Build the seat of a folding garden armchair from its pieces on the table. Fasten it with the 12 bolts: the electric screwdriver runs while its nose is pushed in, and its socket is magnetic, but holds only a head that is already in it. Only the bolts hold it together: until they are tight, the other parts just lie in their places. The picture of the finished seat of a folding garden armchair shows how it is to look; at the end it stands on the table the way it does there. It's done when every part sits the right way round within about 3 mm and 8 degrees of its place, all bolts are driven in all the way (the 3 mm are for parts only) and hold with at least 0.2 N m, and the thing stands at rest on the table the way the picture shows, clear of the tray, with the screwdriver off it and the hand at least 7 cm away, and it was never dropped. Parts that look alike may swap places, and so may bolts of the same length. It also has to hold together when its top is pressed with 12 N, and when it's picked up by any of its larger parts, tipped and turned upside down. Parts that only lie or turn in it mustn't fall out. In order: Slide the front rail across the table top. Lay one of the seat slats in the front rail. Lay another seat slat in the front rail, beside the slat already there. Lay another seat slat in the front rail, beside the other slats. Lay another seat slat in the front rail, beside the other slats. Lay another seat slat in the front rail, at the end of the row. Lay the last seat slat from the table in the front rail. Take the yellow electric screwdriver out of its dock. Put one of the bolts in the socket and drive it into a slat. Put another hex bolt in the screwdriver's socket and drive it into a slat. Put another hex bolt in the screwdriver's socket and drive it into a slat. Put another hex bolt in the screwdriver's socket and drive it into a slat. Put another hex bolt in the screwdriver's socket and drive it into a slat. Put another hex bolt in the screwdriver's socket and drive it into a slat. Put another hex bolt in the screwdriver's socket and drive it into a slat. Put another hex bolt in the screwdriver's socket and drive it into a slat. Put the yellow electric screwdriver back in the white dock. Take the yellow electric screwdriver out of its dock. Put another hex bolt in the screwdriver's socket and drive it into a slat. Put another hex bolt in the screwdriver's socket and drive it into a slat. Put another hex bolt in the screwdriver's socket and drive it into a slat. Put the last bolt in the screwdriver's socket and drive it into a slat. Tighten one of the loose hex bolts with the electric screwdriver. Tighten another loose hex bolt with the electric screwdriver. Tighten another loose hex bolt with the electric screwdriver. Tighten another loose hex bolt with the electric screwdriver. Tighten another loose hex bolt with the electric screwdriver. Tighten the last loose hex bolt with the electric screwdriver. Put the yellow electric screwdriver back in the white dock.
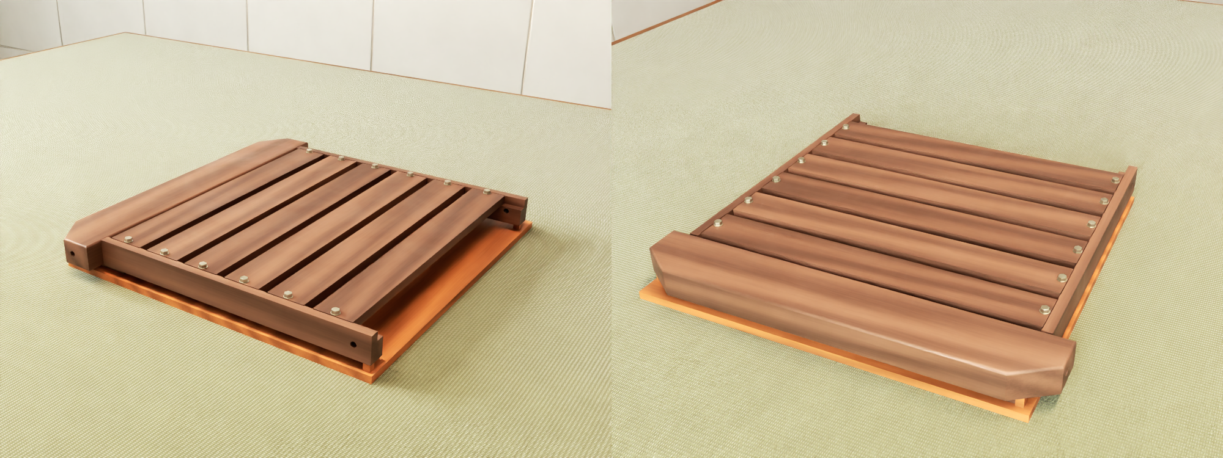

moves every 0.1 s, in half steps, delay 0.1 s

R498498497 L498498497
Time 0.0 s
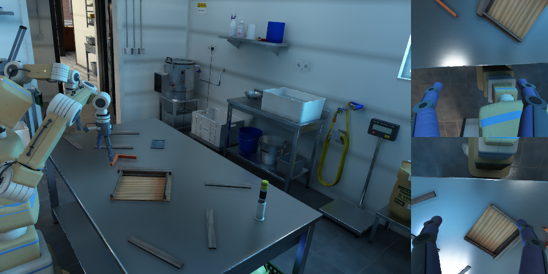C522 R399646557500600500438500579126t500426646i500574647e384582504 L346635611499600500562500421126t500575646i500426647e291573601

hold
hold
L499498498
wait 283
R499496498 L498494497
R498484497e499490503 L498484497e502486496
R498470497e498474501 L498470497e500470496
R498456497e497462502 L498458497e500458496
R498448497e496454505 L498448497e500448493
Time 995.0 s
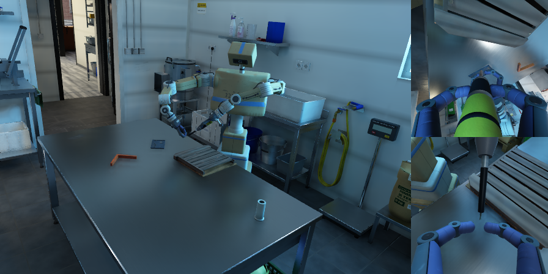C522 R479696747563577491490497401013t500485630i500515630e445623805 L508676743431572509462475411024t500522630i500481630e609603745

R455496512460440523500 L570482477479522482500
R454500510460436526500 L574488474477526479500
R454500510460432526500 L577490472476530477500
R459500510464432525500t500501500 L575490473478532476500
R457500511466430524500t500502499i500497499 L578490469477532475500e502452515
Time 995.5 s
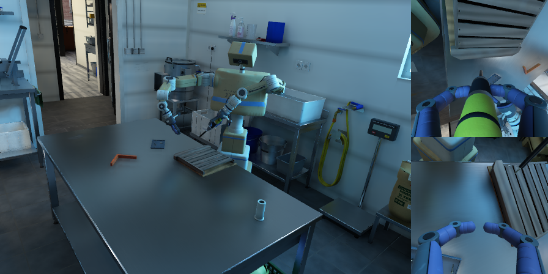C522 R467695749552585493537471412012t500486630i500514630e444616805 L523672738442581508445468423024t500522630i500481630e616591744

R458500512470430524500t500501500i500499500 L576490471479532475500
R455500512471428525500i500498499 L579490471479534475500
R455502512473428524500i500500501 L577494472482534476500e501480509
R454500510475424523500 L578492469484536475500
R456500509479426523500 L576492471487536475500e499492503
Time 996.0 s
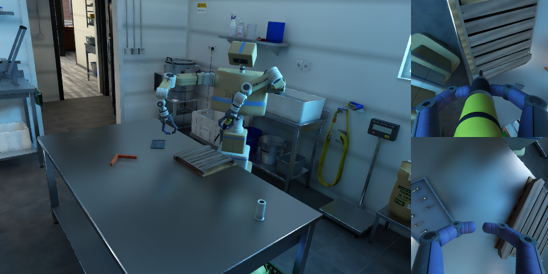C522 R453697752534594495589466469009t500487630i500512630e443611805 L545671729465594505417471453024t500522630i500481630e619580747

R454500510482424523500t500501500 L576490471488536474500e498498501
R455500512485424524500i500499500 L573492473489536476500e494502502
R457500511486424523500 L572492471491536475500e489500505
R457498511490422521500t500501500 L572492471491536475500e486502504
R455500512492420521500 L565492475493532478500
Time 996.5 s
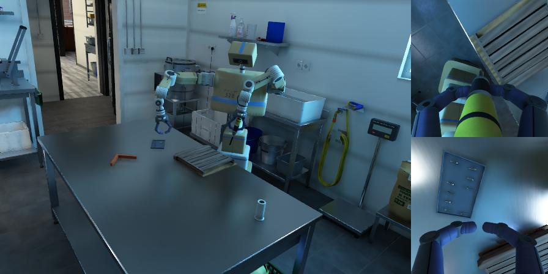C522 R441698755517598498591485538008t500488630i500512631e444607805 L564670720487599503402488485024t500522630i500481630e620578748

R457502511495424522500e505502492 L549494483496524483500e488508500
R463500509497434518500 L531494490498514489500
R470500509500448514500
R482498505499466510500
hold
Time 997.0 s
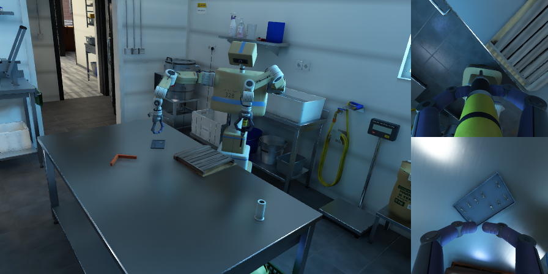C522 R429699757502600500552499585007t500488630i500512631e444605804 L575669716500600501400500504024t500522630i500481630e619578748

R502496503
hold
R504496502500500500500
hold
hold
R502496503
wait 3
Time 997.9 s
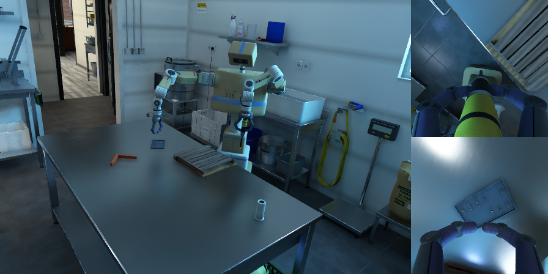C522 R428699757500600500547500588007t500488630i500512631e444605804 L575670716500600500400500503024t500522630i500481630e619578748

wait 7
B500500498
B499499488
B497497472
L502494506 B495495456
B494494443
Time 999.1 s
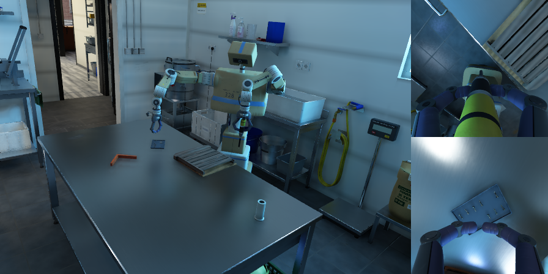C522 R426699761500600500549500587007t500488630i500512631e443605810 L572670716500600501400500506024t500522630i500481630e616578747

B493494434
B492494432
B493494437
L506498498500500500500 B494494443
L504496500 B495495458
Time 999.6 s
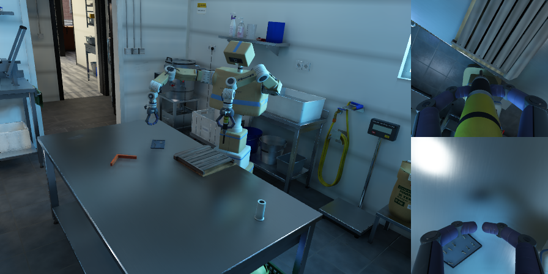C522 R413699799500600500567500575007t500488630i500512631e440605845 L546669724500600500404500527024t500522630i500481630e594578745

B497497474
hold
hold
hold
L502496503
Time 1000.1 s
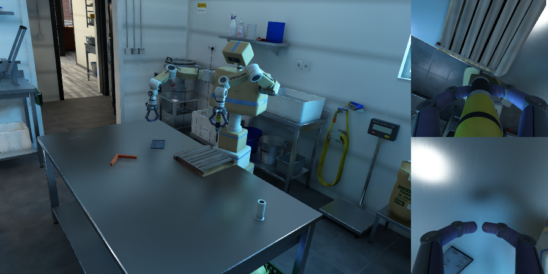C522 R410699819500600500574500567007t500488630i500512631e441605858 L534669730501600500407500537024t500522630i500481630e586578746

hold
hold
hold
hold
hold
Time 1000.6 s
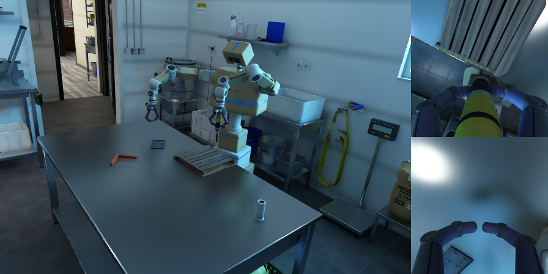C522 R409699819500600500574500567007t500488630i500512631e441605858 L534669730501600500407500537024t500522630i500481630e586578746

hold
hold
hold
hold
hold
hold
